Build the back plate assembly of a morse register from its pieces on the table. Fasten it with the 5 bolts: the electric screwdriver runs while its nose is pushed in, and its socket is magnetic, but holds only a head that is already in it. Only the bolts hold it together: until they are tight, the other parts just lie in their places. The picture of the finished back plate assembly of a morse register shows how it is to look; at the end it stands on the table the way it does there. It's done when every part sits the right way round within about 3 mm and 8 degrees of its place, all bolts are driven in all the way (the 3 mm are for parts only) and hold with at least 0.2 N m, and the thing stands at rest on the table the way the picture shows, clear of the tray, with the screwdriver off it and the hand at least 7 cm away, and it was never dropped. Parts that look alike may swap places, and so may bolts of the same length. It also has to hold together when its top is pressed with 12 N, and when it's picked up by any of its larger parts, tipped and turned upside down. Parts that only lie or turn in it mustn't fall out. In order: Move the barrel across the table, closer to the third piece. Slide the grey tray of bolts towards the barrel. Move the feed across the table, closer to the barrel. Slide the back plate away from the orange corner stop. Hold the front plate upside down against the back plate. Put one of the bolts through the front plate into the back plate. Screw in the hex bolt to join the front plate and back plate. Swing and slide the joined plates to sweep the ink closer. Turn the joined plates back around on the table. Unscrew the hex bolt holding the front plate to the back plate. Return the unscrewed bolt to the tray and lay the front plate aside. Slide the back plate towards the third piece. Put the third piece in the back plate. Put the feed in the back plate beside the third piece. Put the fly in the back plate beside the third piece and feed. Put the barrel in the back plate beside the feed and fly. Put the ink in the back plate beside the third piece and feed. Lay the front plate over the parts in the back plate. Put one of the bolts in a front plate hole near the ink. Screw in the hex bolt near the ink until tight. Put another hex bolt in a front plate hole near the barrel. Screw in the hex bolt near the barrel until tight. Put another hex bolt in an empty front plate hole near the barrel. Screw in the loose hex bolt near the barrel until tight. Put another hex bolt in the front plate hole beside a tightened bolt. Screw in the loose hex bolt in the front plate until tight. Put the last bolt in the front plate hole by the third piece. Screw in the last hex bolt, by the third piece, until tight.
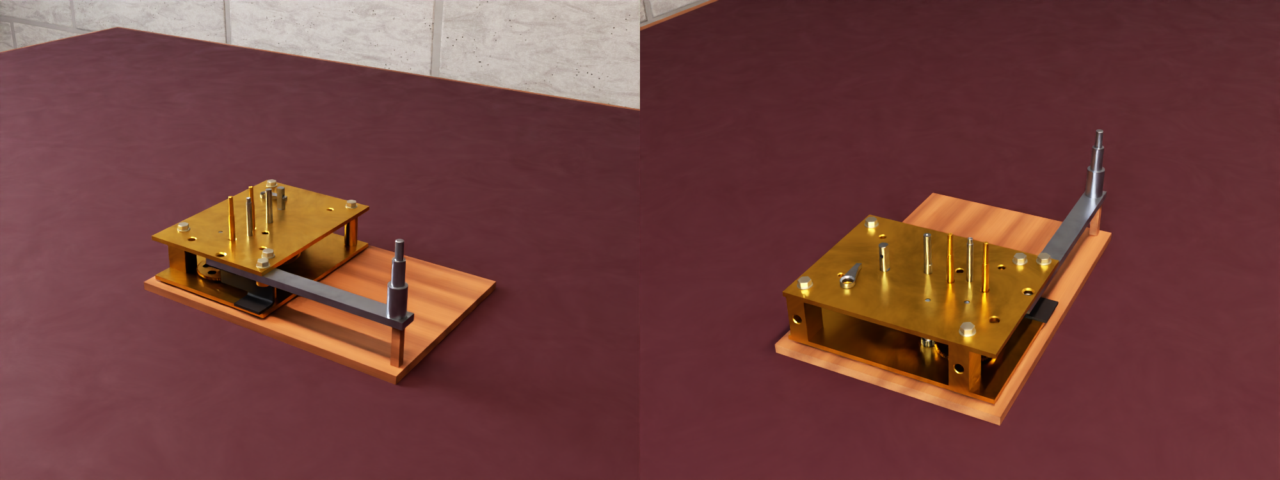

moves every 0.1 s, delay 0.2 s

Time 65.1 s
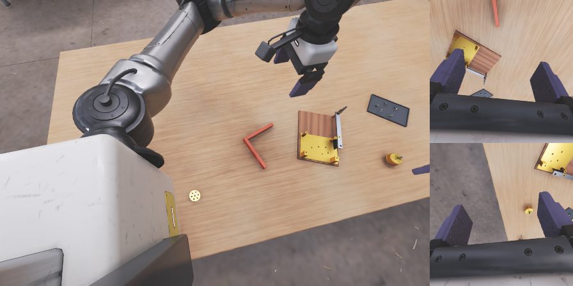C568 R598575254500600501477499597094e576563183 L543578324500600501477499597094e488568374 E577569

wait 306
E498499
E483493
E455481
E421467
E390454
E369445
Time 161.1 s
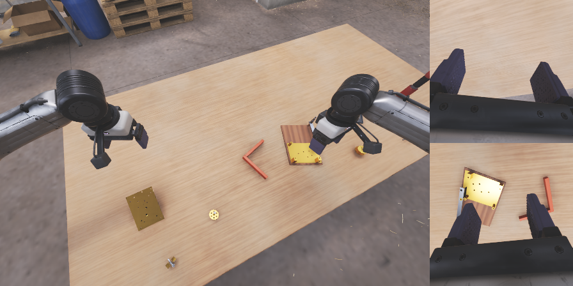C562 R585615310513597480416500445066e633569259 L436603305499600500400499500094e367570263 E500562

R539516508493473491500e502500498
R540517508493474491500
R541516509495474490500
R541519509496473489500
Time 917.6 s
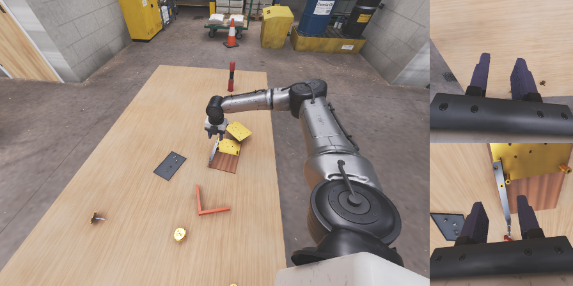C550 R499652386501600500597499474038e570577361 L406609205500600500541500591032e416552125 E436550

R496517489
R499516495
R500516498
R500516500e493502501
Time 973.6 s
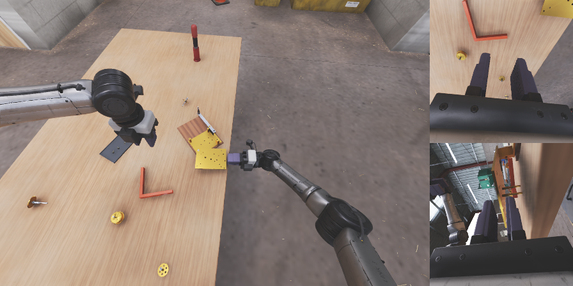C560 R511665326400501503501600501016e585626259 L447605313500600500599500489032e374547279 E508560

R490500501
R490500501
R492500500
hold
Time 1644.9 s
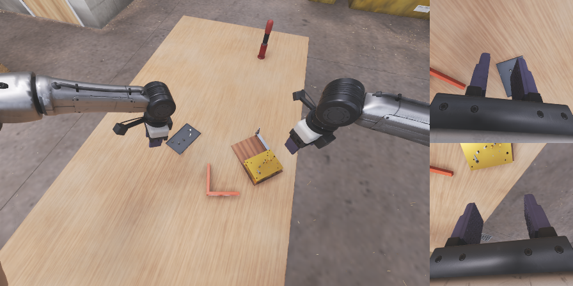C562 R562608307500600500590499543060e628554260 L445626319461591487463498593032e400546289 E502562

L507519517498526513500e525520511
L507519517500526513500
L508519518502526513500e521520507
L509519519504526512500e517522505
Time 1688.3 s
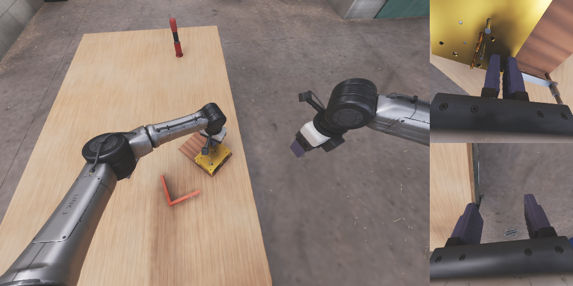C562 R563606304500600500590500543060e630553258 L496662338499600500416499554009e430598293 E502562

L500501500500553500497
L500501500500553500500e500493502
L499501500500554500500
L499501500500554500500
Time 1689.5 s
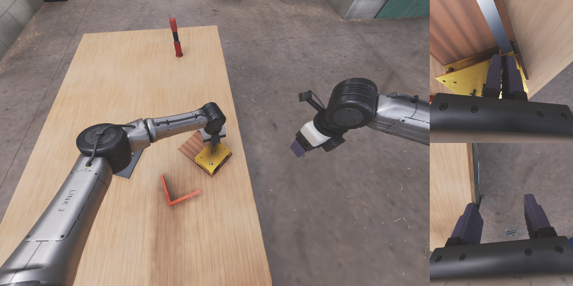C562 R563606304500600500590500543060e630553258 L495662338500600500598500520006e431592295 E502562

L500501500500547500506
L501501500500527500500
L501500500500509500500
hold
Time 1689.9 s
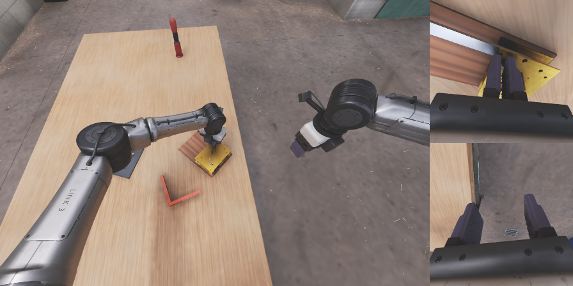C562 R563606304500600500590500543060e630553258 L495662338500600499585500447006e431591295 E502562

hold
hold
hold
hold
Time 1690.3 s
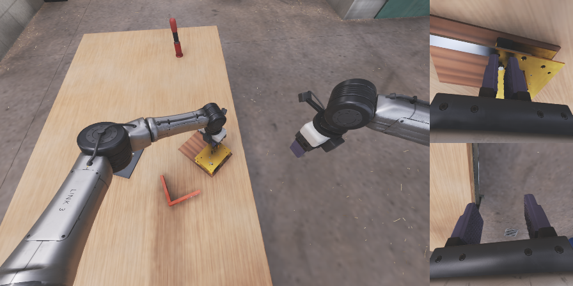C562 R563606304500600500590500543060e630553258 L495662338500600499580500440012e431591295 E502562

hold
hold
hold
hold
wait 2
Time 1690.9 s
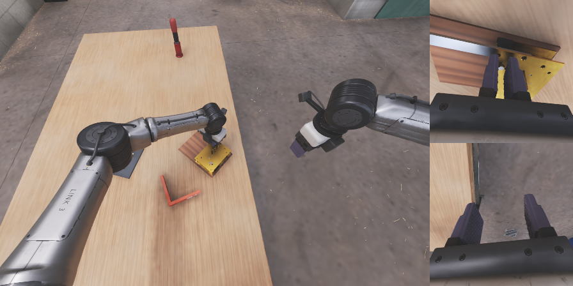C562 R563606304500600500590500543060e630553258 L495662339500600499580500440012e431591295 E502562

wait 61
L500500500500496500503
L500500500500477500500e500499501
L500500501501456500500
L500500501501446500500
L500501500500444500500e500503499
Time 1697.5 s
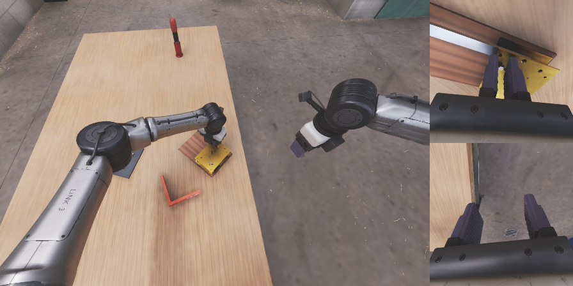C562 R563606304500600500590500543060e630553258 L495662339500600500592500460014e431590295 E502562

L500501500500444500500
L501500500500444500500
L500500499500444500500
L500500499500444500500e499503499
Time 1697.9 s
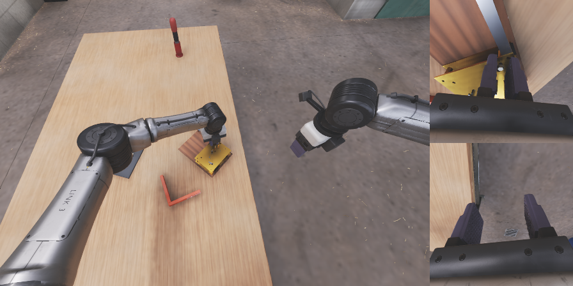C562 R563606304500600500590500543060e630553258 L495662338500600500591500541015e431591295 E502562

L500500500500444500500
L500500501500443500500
L500500500500443500500e499504498
L499500499500444500500
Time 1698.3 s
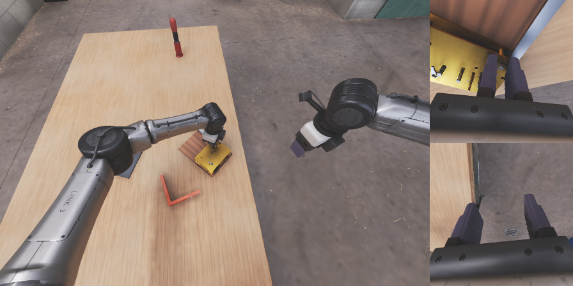C562 R563606304500600500590500543060e630553258 L496662338500600500532500595015e431593294 E502562

L500500500500444500500
L500500500500444500500
L501500500500444500500e500504499
L500500499500444500500
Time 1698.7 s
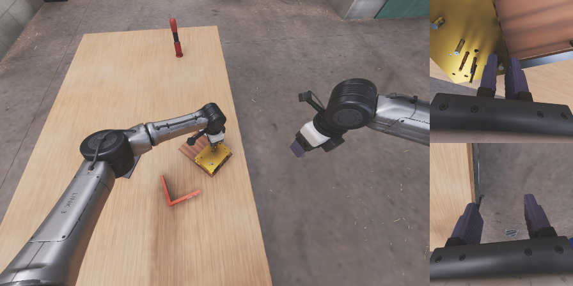C562 R563606304500600500590500543060e630553258 L496662338499600500451499587015e430596293 E502562

L499500500500444500500
L499500500500444500500
L500501500500443500500e501506497
L501501500500444500500
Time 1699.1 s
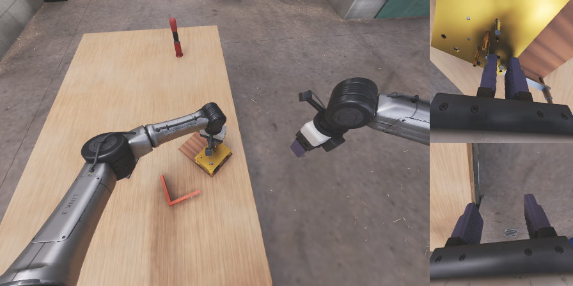C562 R563606304500600500590500543060e630553258 L496662338499600500403500522015e430598293 E502562

L500500500500444500500
L500500500500444500500e500507497
L500500500500444500500
L500499500500444500500
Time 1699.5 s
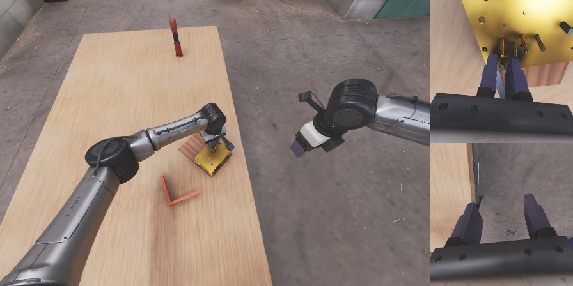C562 R563606304500600500590500543060e630553258 L496662338500600499418499442015e430602291 E502562

L500500499500444500500
L500500500500448500496e501507497
L500501500500467500500
L500500501500487500495
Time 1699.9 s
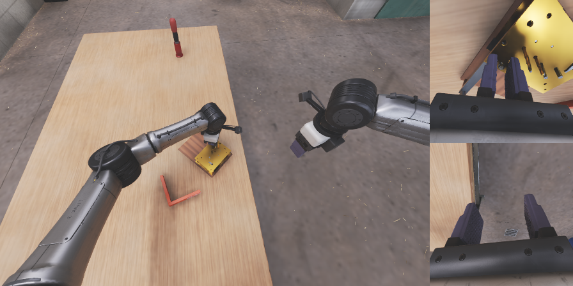C562 R563606304500600500590500543060e630553258 L496662339500600499486499401015e431606289 E502562

hold
L500500500500500500496
L500500499500501500497
hold
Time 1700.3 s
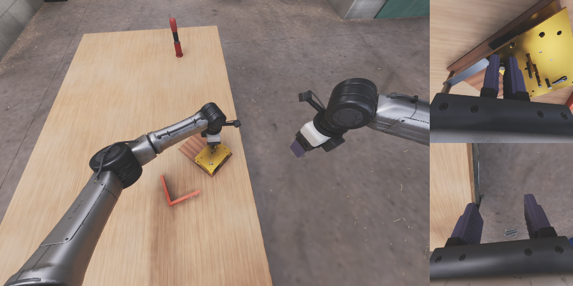C562 R563606304500600500590500543060e630553258 L496662339500600499507499400008e431607289 E502562

hold
L500500500500504500497
L500500500500524500500
L500501500500546500500
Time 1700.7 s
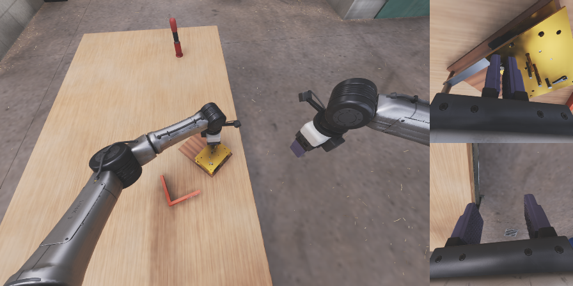C562 R563606304500600500590500543060e630553258 L496662339500600499506499400008e431607289 E502562

L500501500500557500500e499489505
L500501499500559500500
L500501499500559500500
L500501499500558500500
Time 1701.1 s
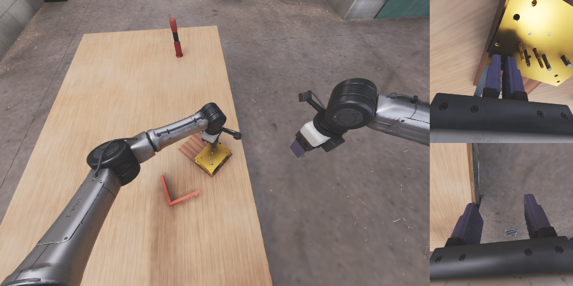C562 R563606304500600500590500543060e630553258 L496662339500600500443499418007e431604290 E502562

L500501499500558500500e500491504
L500501499500559500500
L500501500500559500500
L500501500500559500500
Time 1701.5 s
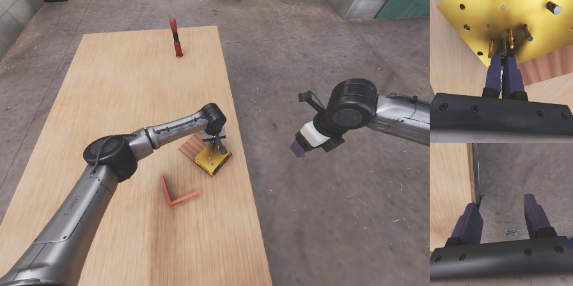C562 R563606304500600500590500543060e630553258 L496662338499600500400499491007e430601292 E502562

L500500500500559500500e501491504
L500500500500559500500
L500500500500559500500
L500500500500559500500
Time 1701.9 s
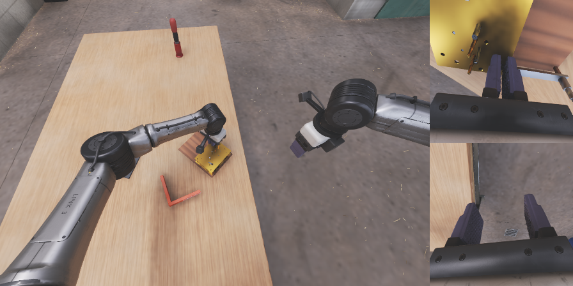C562 R563606304500600500590500543060e630553258 L496662338500600500429500570007e430598293 E502562

L500500500500559500500e502493503
L501501500500559500500
L500501500500559500500
L500501500500559500500
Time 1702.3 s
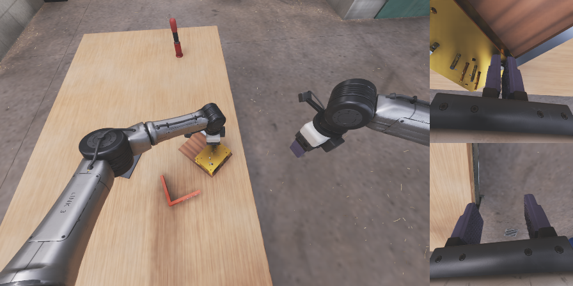C562 R563606304500600500590500543060e630553258 L496663338500600500508500600007e430595294 E502562

L500501500501559500500e501493503
L500500500501559500500
L500500500500559500500
L500500500500558500500
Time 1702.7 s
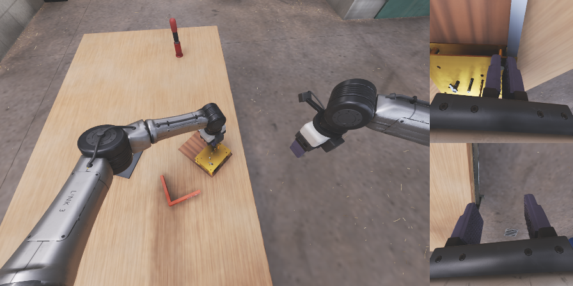C562 R563606304500600500590500543060e630553258 L495662338500600501582499558007e431593295 E502562

L500500500500559500500e502495502
L500501500500555500505
L500500500500535500500
L500500500500513500500
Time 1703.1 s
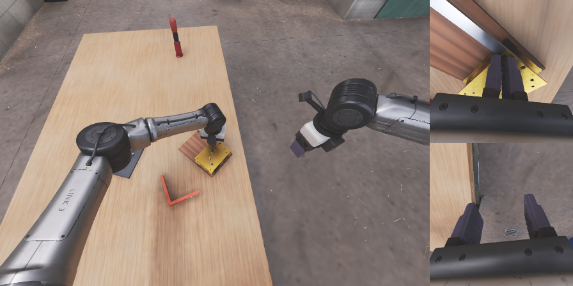C562 R563606304500600500590500543060e630553258 L495662338500600500597500475007e431591295 E502562

hold
hold
hold
hold
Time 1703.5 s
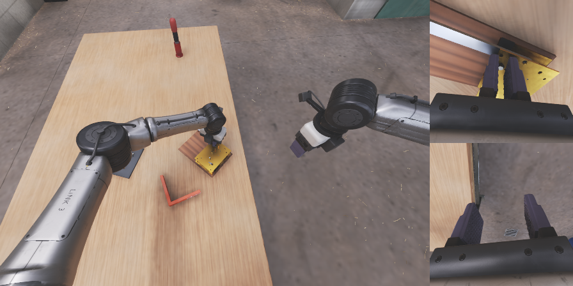C562 R563606304500600500590500543060e630553258 L495662338500600500590500456012e431590295 E502562

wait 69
L500500500500492500503
L500499500500472500500
L500499500500454500500e499501500
L500499500500447500500
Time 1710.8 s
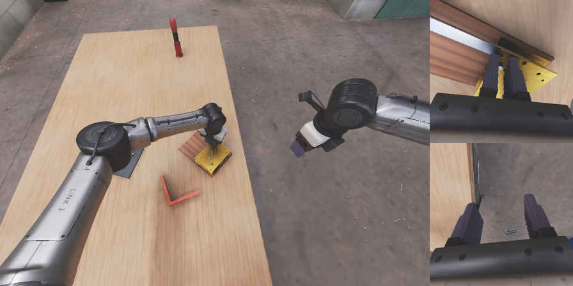C562 R563606304500600500590500543060e630553258 L495662338500600500594500465012e431590295 E502562

L500500500500447500500
L500500500500447500500
L500501500500446500500e500502499
L500500500500446500500
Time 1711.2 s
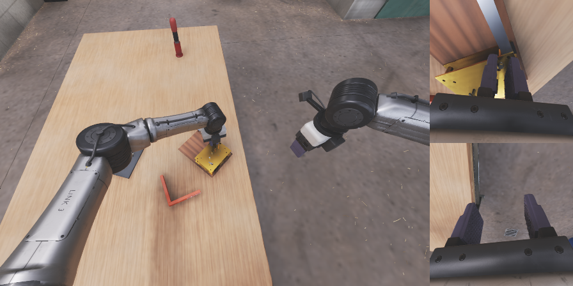C562 R563606304500600500590500543060e630553258 L495662338500600500592500539015e431591295 E502562

L500500501500447500500
L500500500500447500500
L500500500500446500500e500503499
L500500500500447500500
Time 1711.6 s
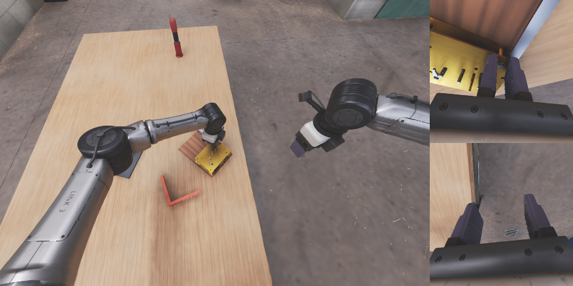C562 R563606304500600500590500543060e630553258 L496662338500600501536499593015e430593294 E502562

L500500500500447500500
L500500500500446500500
L500500500500454500496e500503499
L500500500500475500500
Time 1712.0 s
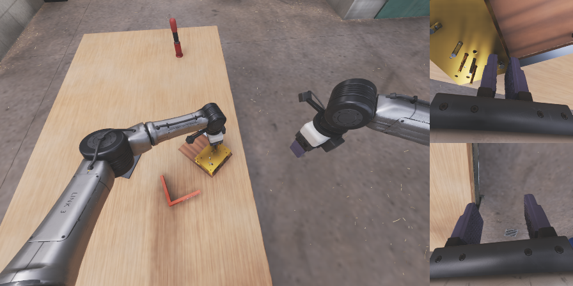C562 R563606304500600500590500543060e630553258 L496662338499600501459499591015e430596294 E502562

L500500500500493500496
L500500500500500500497
L500501500500500500497
hold
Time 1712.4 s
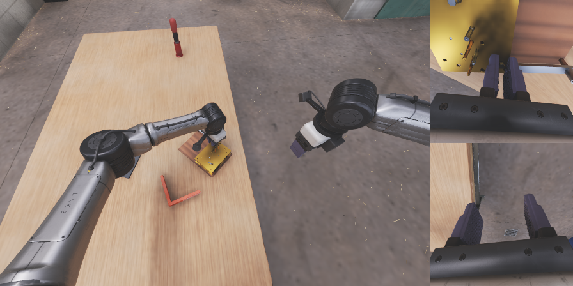C562 R563606304500600500590500543060e630553258 L496662338499600501432499574009e430596293 E502562

L500500500500500500497
hold
L500500500500509500500
L500501500500531500500
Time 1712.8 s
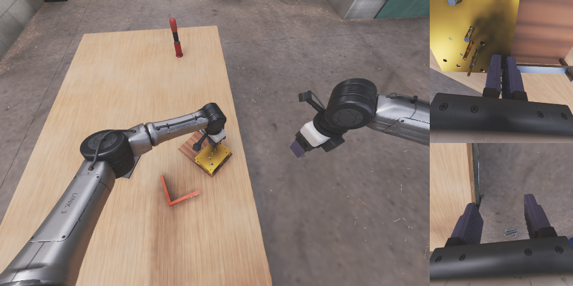C562 R563606304500600500590500543060e630553258 L496662338499600501432499573006e430596293 E502562

L500501500500549500500
L500501500500556500500
L500501500500558500500e501493503
L499501500500558500500
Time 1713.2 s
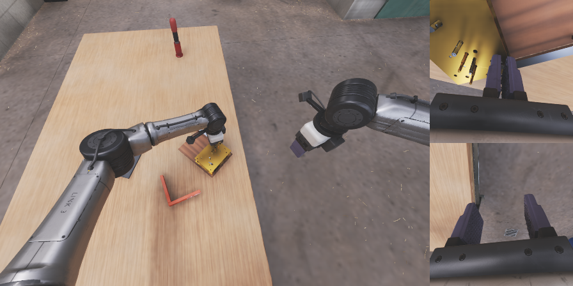C562 R563606304500600500590500543060e630553258 L496662338500600501476499597006e430596294 E502562

L499501500500558500500
L499501501500557501500
L500501501501557501500e503494502
L500501501501557500500
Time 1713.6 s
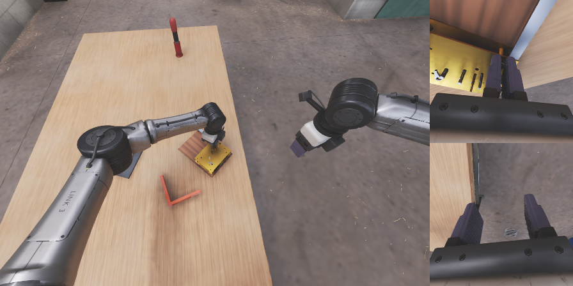C562 R563606304500600500590500543060e630553258 L496662338500600500558500581006e430593294 E502562

L500501501500558500500
L500501501500558500500e501495501
L500501501501557500500
L500501501501557500500
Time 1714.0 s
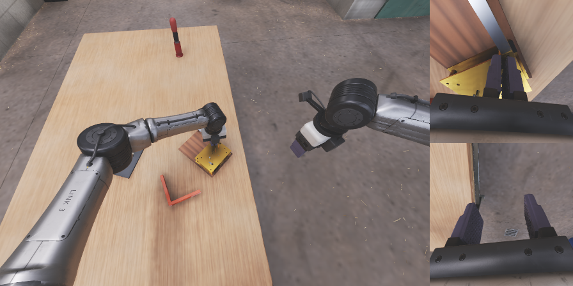C562 R563606304500600500590500543060e630553258 L495662338500600499599500510006e431591295 E502562

L500501502500549500506
L500500502500527500500
hold
L501500502501501499500
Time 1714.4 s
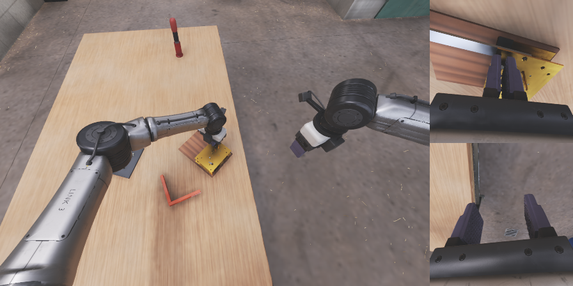C562 R563606304500600500590500543060e630553258 L495662338500600499580500440006e431590295 E502562

hold
L500500500
hold
hold
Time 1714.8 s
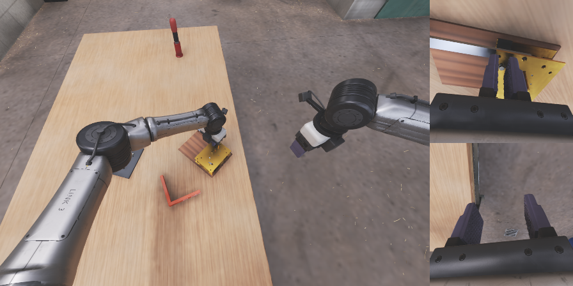C562 R563606304500600500590500543060e630553258 L496662339501600500578499438012e431590295 E502562

hold
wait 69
L500500500500491500500
L500500500500470500500e501499501
L500500500500452500500
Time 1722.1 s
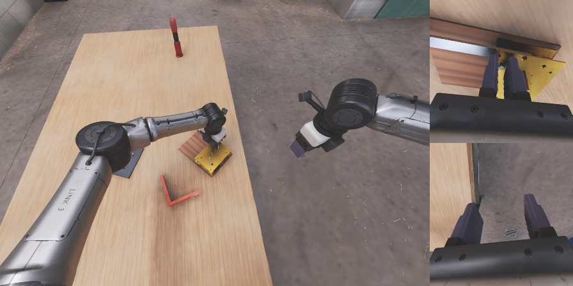C562 R563606304500600500590500543060e630553258 L495662339501600500578499438012e431590295 E502562

L501500500500444500500
L500501500499443500500e501503499
L500500500500443500500
L500500500500444500500
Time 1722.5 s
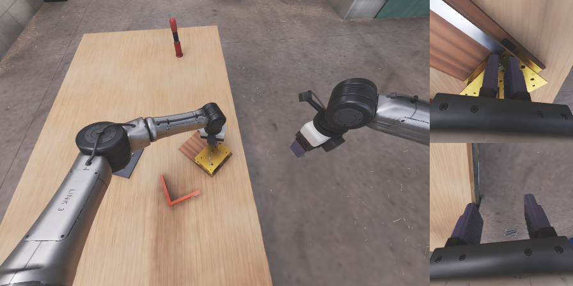C562 R563606304500600500590500543060e630553258 L495662338501600500600499494012e431591295 E502562

L500501500500444500500
L500501500500443500500e500504499
L500500500500443500500
L500499500500444500500
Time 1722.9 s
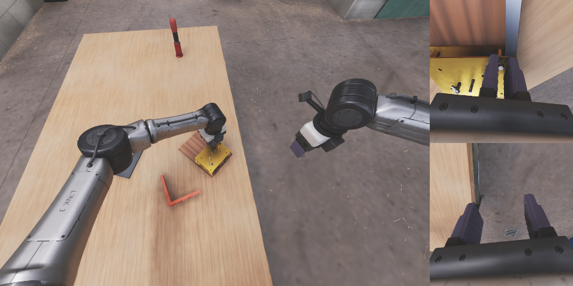C562 R563606304500600500590500543060e630553258 L496662338500600501572499570012e431593294 E502562

L499500501500444500500e500504499
L499501500500443500500
L500500500500443500500
L500500500500444500500e500505498
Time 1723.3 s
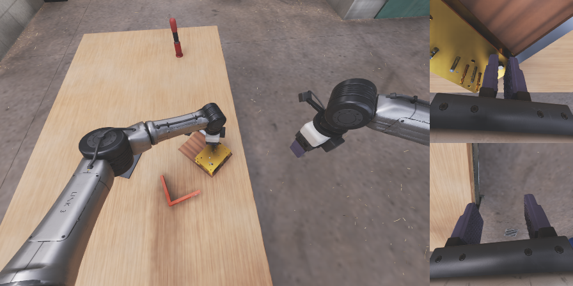C562 R563606304500600500590500543060e630553258 L496662338500600501496499600012e430595294 E502562

L500500500500444500500
L500500500500443500500
L500500499500443500500e499506498
L500500499500444499500
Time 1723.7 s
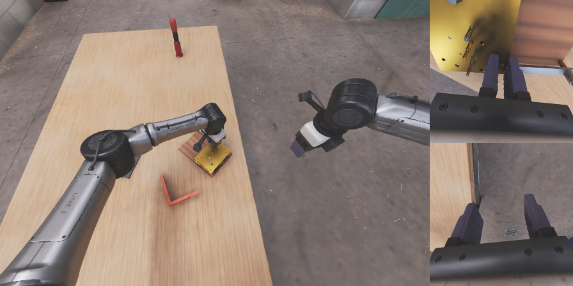C562 R563606304500600500590500543060e630553258 L496662338499600500423499564012e430597293 E502562

L500500500500444500500
L500500500500443500500e501506497
L501500500500443500500
L500500500500444500500
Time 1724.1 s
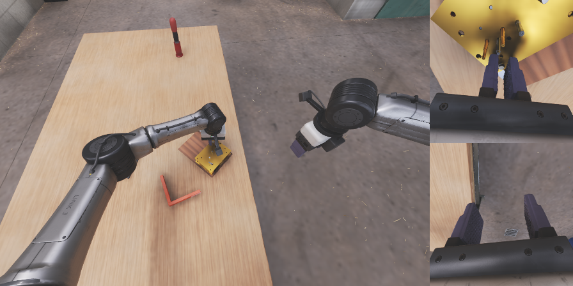C562 R563606304500600500590500543060e630553258 L496662338499600500401499486012e430600292 E502562

L500500499500444500500e500508497
L500500500500443500500
L500500500500443500500
L500500500500453500497e500506497
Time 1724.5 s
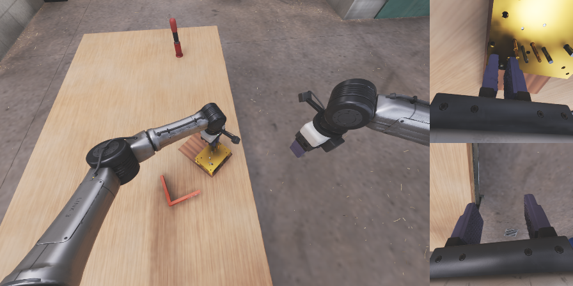C562 R563606304500600500590500543060e630553258 L496662339500600499445499417012e431603291 E502562

L500500500500474500497
L500500500500492500497
L500500500500499500497
L500500500500500500497
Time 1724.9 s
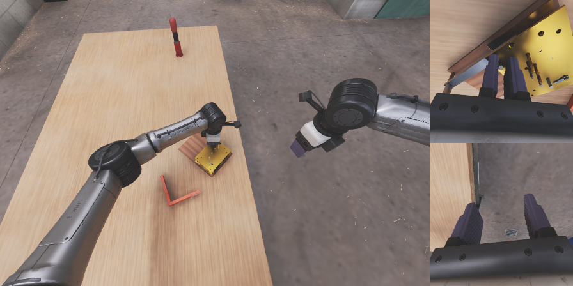C562 R563606304500600500590500543060e630553258 L496662339500600499506499400012e431606290 E502562

L500500500500500500497
hold
hold
L500500500501510500500
